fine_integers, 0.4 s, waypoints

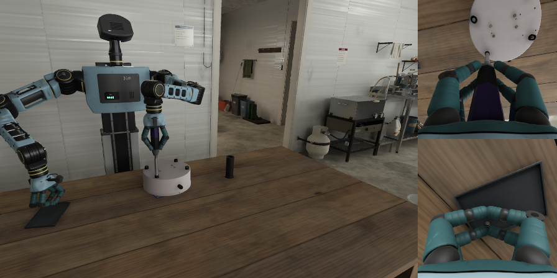R 451 -321 775, 11 15 -98, 80 -60 0, 0, tips 19 -6 107, 19 4 107, -19 5 107, -19 -5 107. L 517 71 995, 0 0 -100, 17 98 0, 20, tips 18 18 131, 19 -18 131, -19 -18 131, -19 18 131. Base. Camera 1443 -146 1320, -86 42 -30, 43 90 2
45091,-32111,77498,-27223,-13651,-2550,0,1860,-591,10692,1857,441,10680,-1857,537,10746,-1857,-545,10741,51659,7099,99465,-2743,-31286,23,1957,1835,1806,13106,1857,-1771,13140,-1857,-1809,13085,-1857,1756,13109,0,0,0

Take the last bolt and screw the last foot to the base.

45162,-32169,77479,-27284,-13483,-2633,20,1860,14,10273,1857,-545,9883,-1857,-467,9843,-1857,546,9837,51723,7012,99483,-3077,-31252,21,0,1836,220,12486,1857,671,12052,-1857,516,12078,-1857,-608,12023,-9,-36,-1
